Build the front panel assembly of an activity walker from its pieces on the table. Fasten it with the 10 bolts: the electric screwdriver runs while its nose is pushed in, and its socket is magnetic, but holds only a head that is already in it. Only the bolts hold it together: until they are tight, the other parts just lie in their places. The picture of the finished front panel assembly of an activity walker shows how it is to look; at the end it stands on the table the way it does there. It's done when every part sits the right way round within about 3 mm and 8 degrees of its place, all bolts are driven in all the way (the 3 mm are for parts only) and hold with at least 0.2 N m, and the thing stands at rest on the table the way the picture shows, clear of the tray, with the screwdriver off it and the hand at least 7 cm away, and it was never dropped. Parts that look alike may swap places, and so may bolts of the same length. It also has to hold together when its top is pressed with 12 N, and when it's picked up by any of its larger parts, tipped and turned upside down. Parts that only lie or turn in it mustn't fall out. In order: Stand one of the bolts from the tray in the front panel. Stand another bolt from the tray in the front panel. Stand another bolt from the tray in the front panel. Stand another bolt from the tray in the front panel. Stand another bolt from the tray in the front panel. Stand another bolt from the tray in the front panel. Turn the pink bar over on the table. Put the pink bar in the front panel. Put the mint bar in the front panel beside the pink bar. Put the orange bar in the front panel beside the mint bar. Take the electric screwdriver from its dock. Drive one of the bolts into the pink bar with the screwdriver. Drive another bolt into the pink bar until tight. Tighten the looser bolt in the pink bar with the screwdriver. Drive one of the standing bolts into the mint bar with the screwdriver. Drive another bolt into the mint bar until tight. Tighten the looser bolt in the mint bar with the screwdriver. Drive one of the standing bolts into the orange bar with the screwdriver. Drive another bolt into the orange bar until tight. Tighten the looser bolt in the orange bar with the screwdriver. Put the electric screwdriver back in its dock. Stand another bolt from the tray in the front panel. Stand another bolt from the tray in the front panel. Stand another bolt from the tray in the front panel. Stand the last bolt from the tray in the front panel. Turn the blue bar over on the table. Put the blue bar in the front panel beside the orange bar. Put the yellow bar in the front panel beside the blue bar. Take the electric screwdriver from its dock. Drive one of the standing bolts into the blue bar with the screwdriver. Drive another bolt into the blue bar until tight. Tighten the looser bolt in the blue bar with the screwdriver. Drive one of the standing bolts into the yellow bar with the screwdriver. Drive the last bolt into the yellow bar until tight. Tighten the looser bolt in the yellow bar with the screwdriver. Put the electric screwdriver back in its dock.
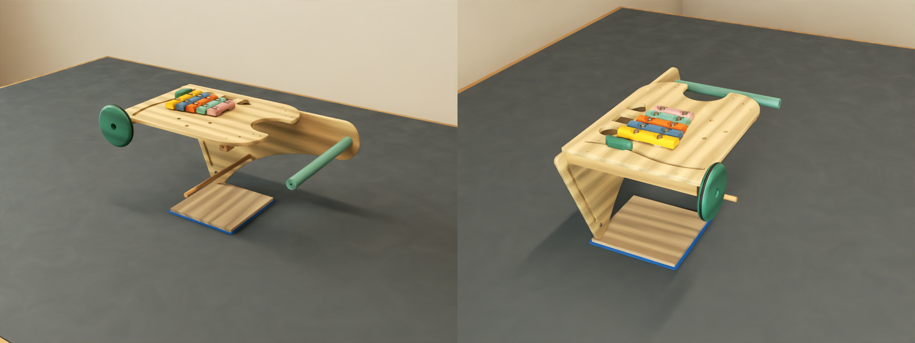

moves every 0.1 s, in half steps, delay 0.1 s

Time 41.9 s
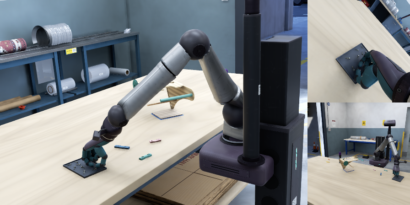C516 R442654578500600499411501545002t518534606i518560608m506544574r490540565l479539559e537546568

R503508501
R502508499
R503498501
Ri500500501
hold
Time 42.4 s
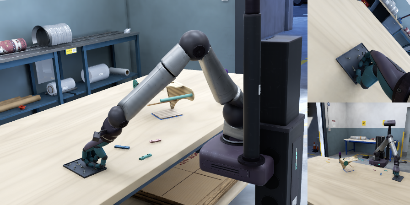C516 R442655578500600499411500546002t518534606i518559607m506544574r490540565l479539559e536546567

Ri500500501
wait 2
Rt500505500i500495500
R502500499
R502502499i501495500
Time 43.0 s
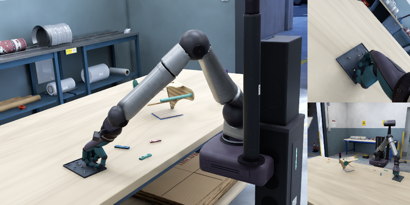C516 R442655578500600499411501545000t518536606i518557608m506544574r490540565l479539559e537546568

Ri501495500
Rt500501500
Rt500503500
Rt500500499i500499499
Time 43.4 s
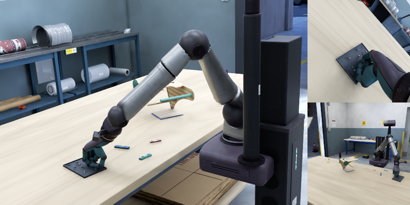C516 R442655578500600499411500545000t518539606i519552608m506543574r490540565l479539559e536546567

Rt501507495i501493495m500500498r500501499l500501499
Rt502513491i503488491m500500497r500500497l501500497
Rt502515490i503486490m500500497
Ri503485490m500500497r500500497l501501497
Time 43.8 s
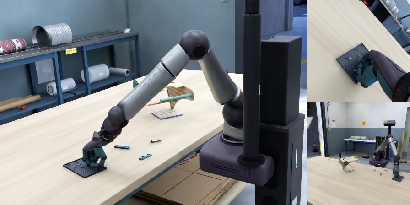C516 R442655578500600499411501545000t518540605i519552607m507544572r490540564l479539557e536546567

Rt502515491m500500497r500500497l501501497
Rm500500497
Rm500500497r500500497l500500498
Rm500500497l500500498
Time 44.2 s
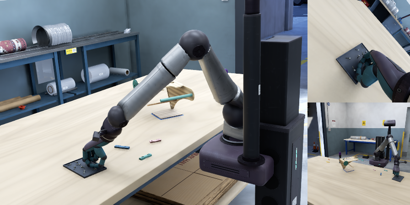C516 R442655578500600499411501545000t518540606i519552607m507544568r490540560l479540554e536546567

Rm500500497r500501497l500500498
R503498501m500500497l500501498
R503492501m500500497
R503482501m500501498r499501499
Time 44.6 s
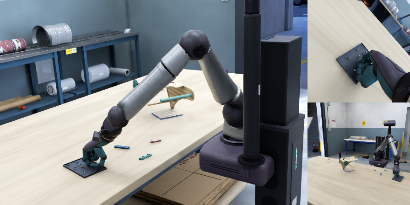C516 R442655578500600500411501545000t518540606i519552608m507544564r490541557l479541552e537546568

R504468502l500501499
R504462502m500501499r500501499
R504470502r500502499
hold
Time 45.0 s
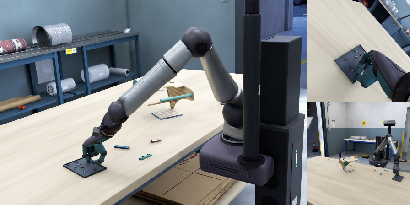C516 R443650578500600499411501545000t518540606i519552608m507545563r490542556l478542551e539544569

hold
R500498500
hold
Ri503485489
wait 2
